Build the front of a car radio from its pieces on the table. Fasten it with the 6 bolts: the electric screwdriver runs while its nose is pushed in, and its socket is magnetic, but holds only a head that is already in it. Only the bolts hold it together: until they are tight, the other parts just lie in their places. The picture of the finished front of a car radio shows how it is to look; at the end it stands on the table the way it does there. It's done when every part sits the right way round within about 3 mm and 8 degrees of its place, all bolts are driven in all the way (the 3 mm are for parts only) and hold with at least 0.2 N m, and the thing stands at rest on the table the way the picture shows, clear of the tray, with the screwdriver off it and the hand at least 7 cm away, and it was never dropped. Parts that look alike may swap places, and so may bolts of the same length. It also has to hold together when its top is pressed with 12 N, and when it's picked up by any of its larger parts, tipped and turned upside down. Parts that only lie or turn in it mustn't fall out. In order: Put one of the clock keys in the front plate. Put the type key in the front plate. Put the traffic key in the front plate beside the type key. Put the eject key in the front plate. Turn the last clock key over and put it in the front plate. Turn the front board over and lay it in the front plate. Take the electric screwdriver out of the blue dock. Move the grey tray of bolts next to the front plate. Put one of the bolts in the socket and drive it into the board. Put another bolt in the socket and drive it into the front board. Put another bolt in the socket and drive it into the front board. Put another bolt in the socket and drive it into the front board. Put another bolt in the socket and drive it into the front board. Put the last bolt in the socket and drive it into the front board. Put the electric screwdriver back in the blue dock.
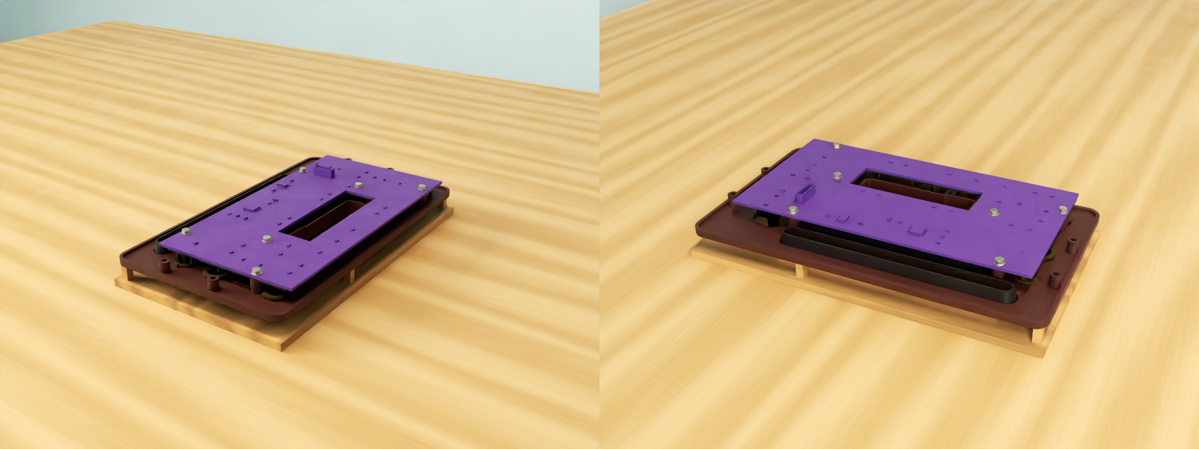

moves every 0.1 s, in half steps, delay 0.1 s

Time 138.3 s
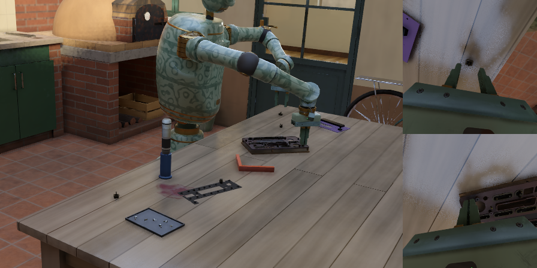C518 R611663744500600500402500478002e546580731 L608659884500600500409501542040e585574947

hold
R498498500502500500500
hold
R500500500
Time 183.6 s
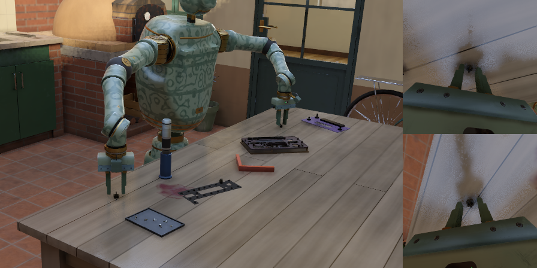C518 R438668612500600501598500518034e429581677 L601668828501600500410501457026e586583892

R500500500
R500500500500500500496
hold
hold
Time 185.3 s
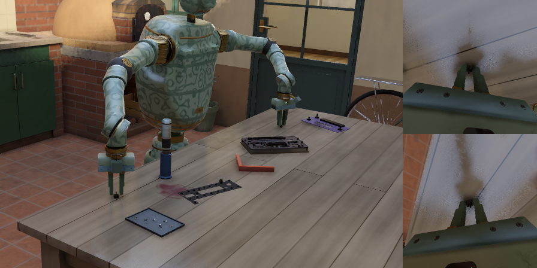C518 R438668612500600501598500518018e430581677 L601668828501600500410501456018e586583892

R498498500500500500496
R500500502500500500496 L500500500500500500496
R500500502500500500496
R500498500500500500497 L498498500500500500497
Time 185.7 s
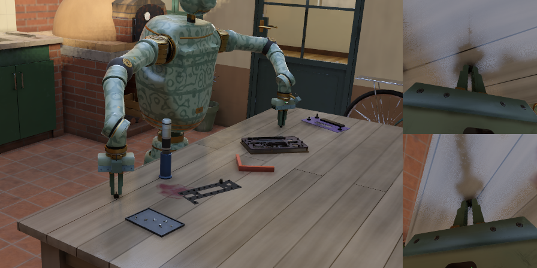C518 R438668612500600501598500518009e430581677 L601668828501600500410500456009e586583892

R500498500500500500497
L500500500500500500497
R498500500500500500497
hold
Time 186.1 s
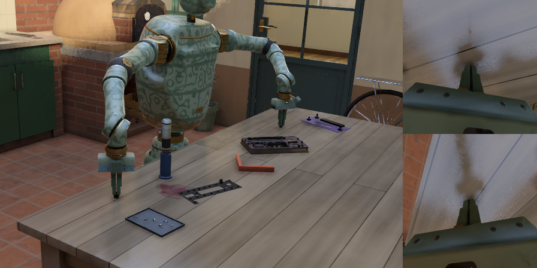C518 R438668612500600501598500518003e430581677 L601668828500600500410500456002e586583892

L500500500498500500506
R500500500500500500506
hold
hold
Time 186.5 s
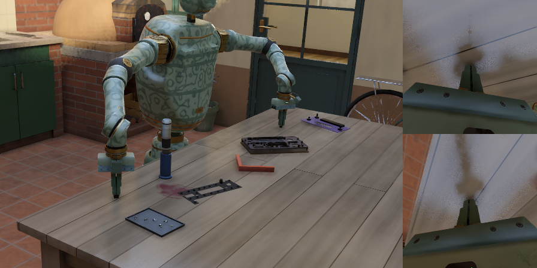C518 R438668612500600501598500518002e430581677 L601668828500600499410500456002e586583892

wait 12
R500496500 L500494500
R498490500 L500488500
R498476502 L500474500
R500462502 L498460500
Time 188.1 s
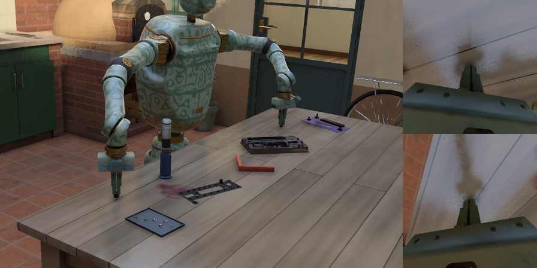C518 R437667612500600501598500518002e429581677 L601667828500600499410500456002e585582892

R500454500 L492456490502502500500
R500452500 L482458475
R500462500500500500500 L469468453500504500500e518488468
R500476502 L459484435500506500500
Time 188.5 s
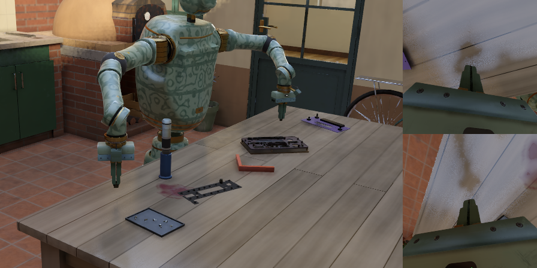C518 R438657612500600501598500518002e424577679 L599658825501600500410501457002e586579892

R500488500 L452492422500508502500
R500496500 L449496417500508502500
L449496415498506500500
L449496417498506500500
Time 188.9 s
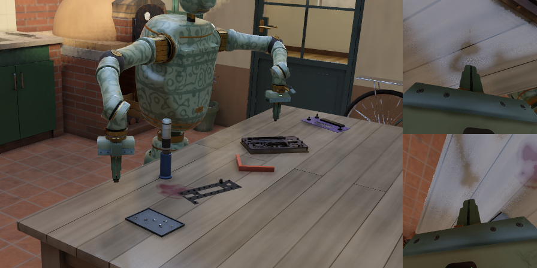C518 R438654612500600501598500518002e423576679 L588655806500600500407500462002e594581873

L449496417500508500500
L446496413500508500500
L447496415498506500500
L449498417498508500500
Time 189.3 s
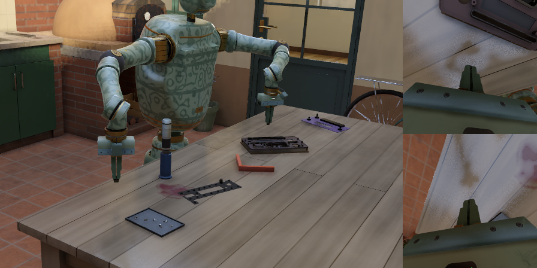C518 R438654612500600501598500518002e423576679 L577655787500600501406500467002e596583852

L449498417498508500500
L449496415498506500500
L449496417500506500500
L450498421500508500500
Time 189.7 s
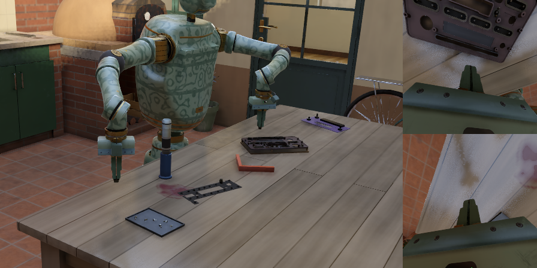C518 R438654612500600501598500518002e423576679 L567654770500600500404500472002e594585836

L454502430498506500500
L463510445498504500500
L478516466498504500500
L490518484
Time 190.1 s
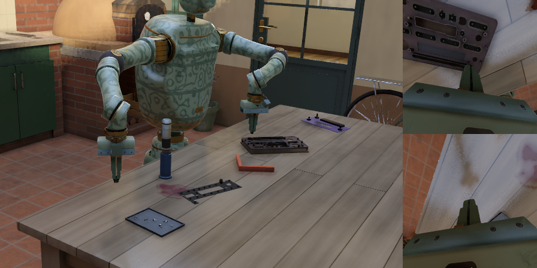C518 R438654612500600501598500518002e423576679 L557656753499600501403500476002e587587817

L497514497
L498508502
L500504502
L500502500
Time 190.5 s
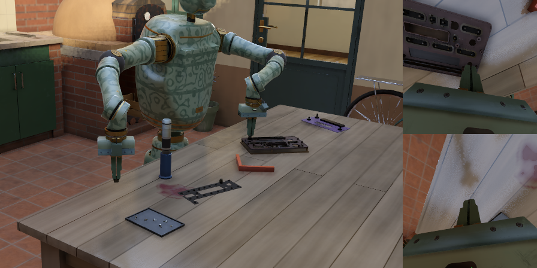C518 R438654612500600501598500518002e423576679 L556659752499600500403499477002e586589817

hold
hold
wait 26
L500504502
L500506502
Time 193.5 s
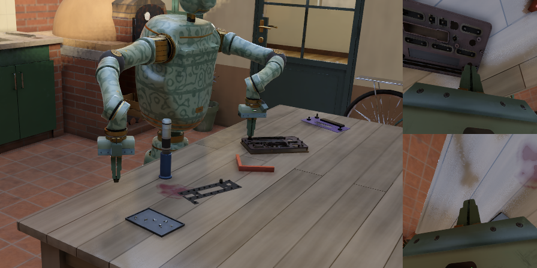C518 R438654612500600501598500518002e423576679 L556659752499600500403499477002e586589817

L500508502
L500510500
L498512500
L498510502502500498500
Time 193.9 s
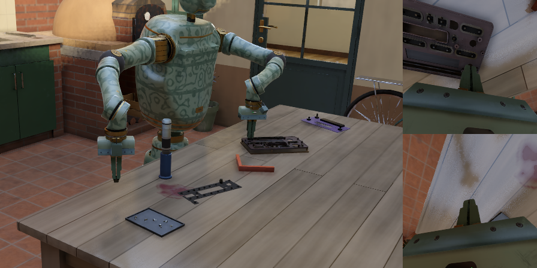C518 R438654612500600501598500518002e423576679 L556662752499600500403499477002e586590817

L498506502
L500502500
L500502500
L500502500498500502500
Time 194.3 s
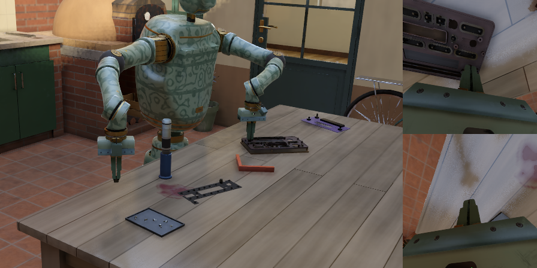C518 R438654612500600501598500518002e423576679 L556663752500600501403500477002e585591816

hold
L500502500498500498500
L500502502500500498500
L498502502502500500500
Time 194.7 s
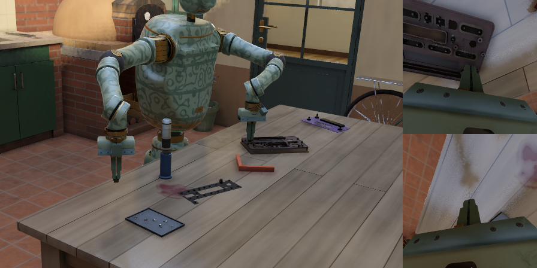C518 R438654612500600501598500518002e423576679 L556663752500600500403500477002e585591816

hold
hold
L500502500
L500504500
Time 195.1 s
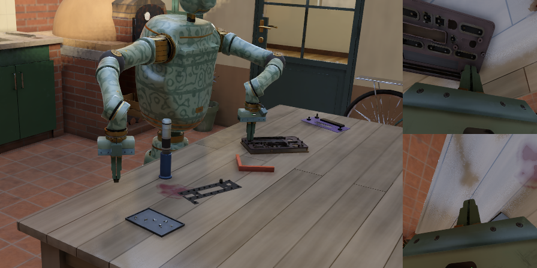C518 R438654612500600501598500518002e423576679 L556664752500600501403500477002e585591816

L500506500
L500506502
hold
hold
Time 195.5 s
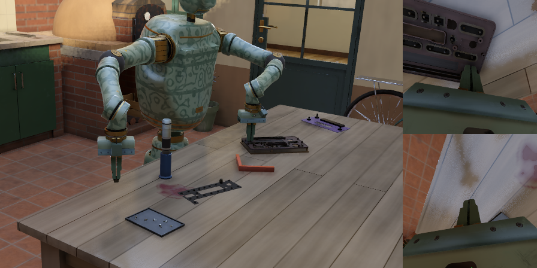C518 R438654612500600501598500518002e423576679 L556665752500600500403500477002e585592816

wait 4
L500502500500500500515
L500502500500500500506
L500500500
L498496500500500500497
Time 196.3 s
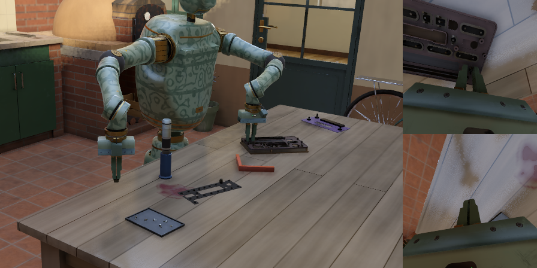C518 R438654612500600501598500518002e423576679 L556665752500600501403500477007e585592816

L498488502
L498476502
L498466502
L498458502
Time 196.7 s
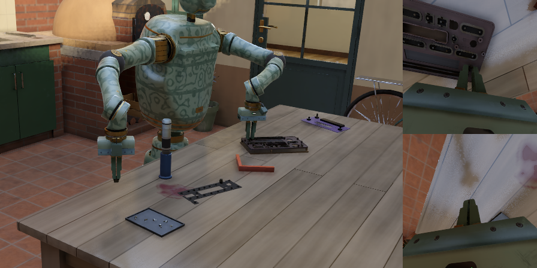C518 R438654612500600501598500518002e423576679 L556660752500600500403500477010e586589816

L498462502500500500524
L500472500
L500482500
hold
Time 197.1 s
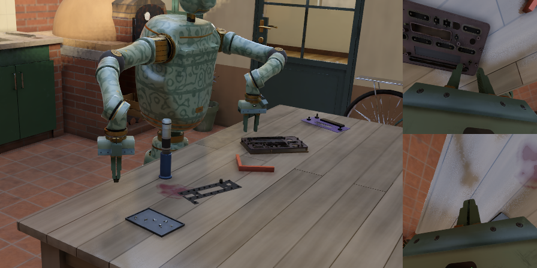C518 R438654612500600501598500518002e423576679 L556654752500600500403500477034e587585816

hold
hold
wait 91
R500494500 L503498503
R498484500 L507496513
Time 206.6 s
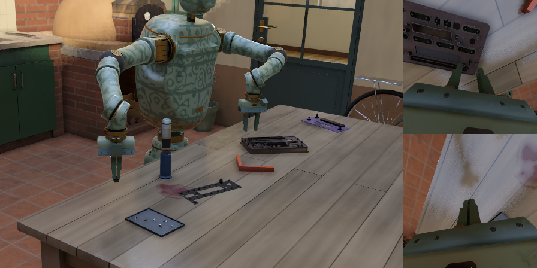C518 R438654612500600501598500518002e423576679 L556654752500600500403500477034e587585816

R498468500 L516496525
R500444500 L528494543
R500424500 L540494561
R498408502 L549494573
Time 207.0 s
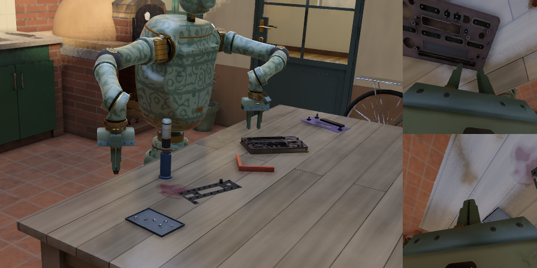C518 R438645612500600500598500518002e420575680 L561653759500600500403500477034e590584822

R499400504 L552492581
R499400504 L555492582
R504404507500498502500 L555492582
R513414512500492502500 L552490581
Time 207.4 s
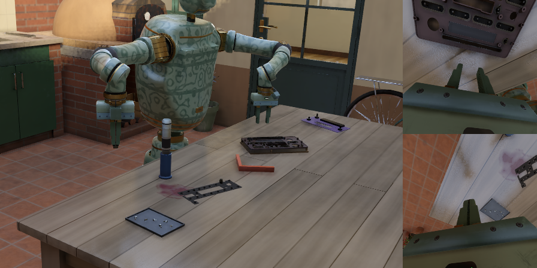C518 R437623612500600500598500518002e416573682 L572651777500600500403500477034e595581842

R525428521502484502500 L550488581
R541452538502472502500 L550490581
R557474553500462500500 L552492581
R571488564502454500500 L554492578
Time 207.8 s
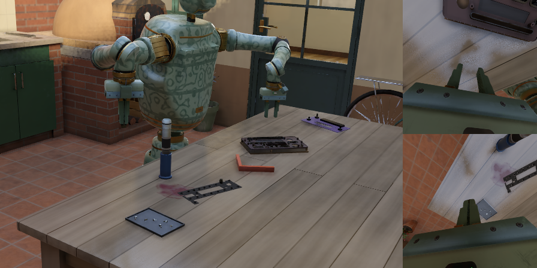C518 R446609620499600499593501537002e414572683 L585649798500600500403500477034e595577868

R578496569502448500500 L551490575
R580498569502448500500 L545490568
R578498569504448499500 L537492555
R576500569504448499500 L525494538
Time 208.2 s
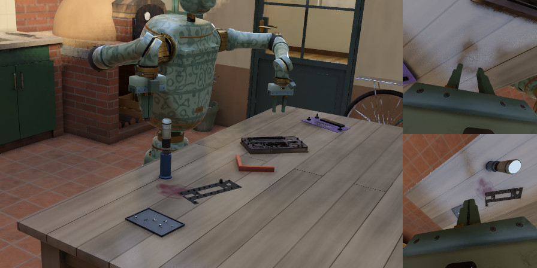C518 R461609633499600499575502566002e412573684 L594647811500600500403500477034e592575880

R574500570502448500500 L515494521
R574500570502448500500
R577500571502448498500
R579498571502448498500
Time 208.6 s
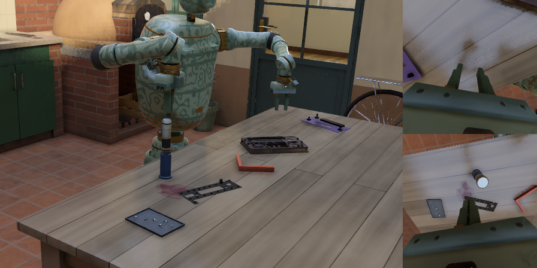C518 R480608651499600499539501592002e416571682 L597646815500600500403500477034e590574885

R579498571502448500500
R577498573502448500500e545478480
R575500572502448500500
R577502573502446500500e557474481
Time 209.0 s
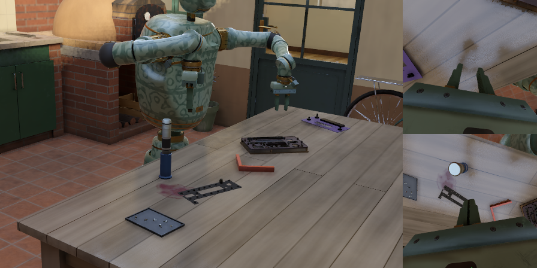C518 R496608666499600499501501600002e426567678 L597646815500600500403500477034e590573885

R579504573502448500500 Le502504502
R579502573502448500500e570476483
R577504571502448500500 Le500506502
R574496570502448498500e576472492
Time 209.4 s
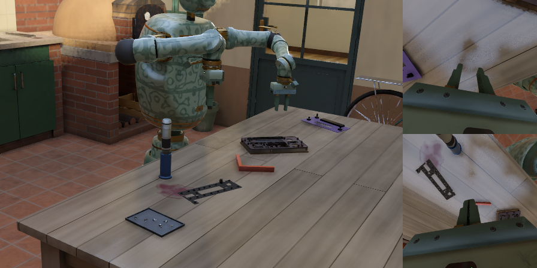C518 R513608682499600498462501593002e442562674 L597646815500600500403500477034e590573885

R574502570502448500500
R578498569502448500500
R576504569502448500500
R577502571502448500500
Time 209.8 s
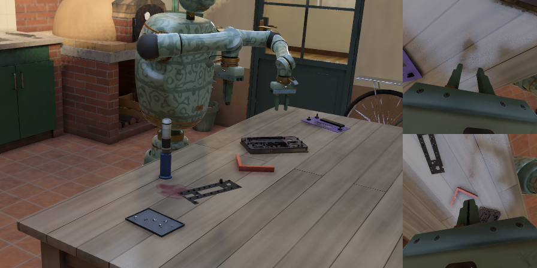C518 R530608697499600499429500571002e461558675 L597646815500600500403500477034e589573885

R575502574502448498500
R575502572502448498500
R577502571502448500500
R577502571502448500500
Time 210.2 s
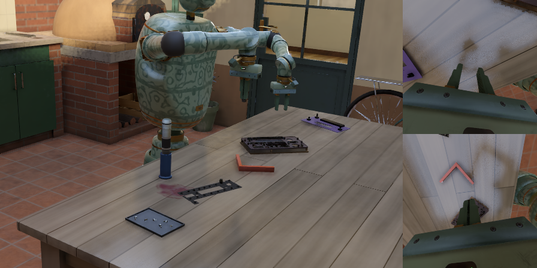C518 R544608711500600499409500542002e476556678 L597646815500600500403500477034e590573885

R579502571500448498500
R579500573500448498500
R574502570502450500500
R567512565502454500500
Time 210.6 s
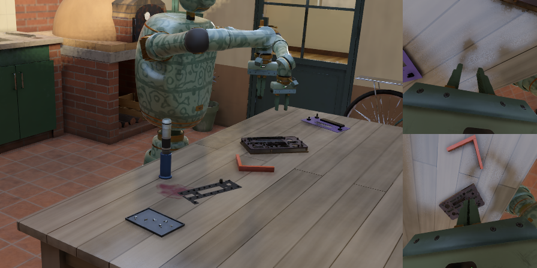C518 R561608726500600499400500505002e496554689 L597646815500600500403500477034e590573885

R555532554502462500500
R535554537500474498500
R519576522500486498500
R508594510
